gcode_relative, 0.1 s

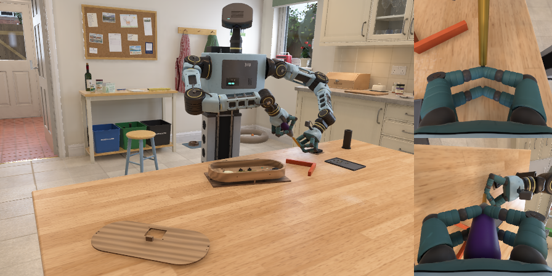R 367 145 895, -14 67 -73, 2 74 67, 2, tips 19 -9 107, 19 9 106, -19 11 107, -19 -11 107. L 352 240 787, 12 -69 -71, -99 -17 0, 0, tips 19 4 109, 19 -4 108, -19 -6 109, -19 6 109. Base. Camera 1621 -702 1228, -91 32 -25, 33 94 2

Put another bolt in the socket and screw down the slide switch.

T1 G91 G1 X0.8 Y0.2 Z-0.6 A0.7 B-6.2 C5.8 S0.0
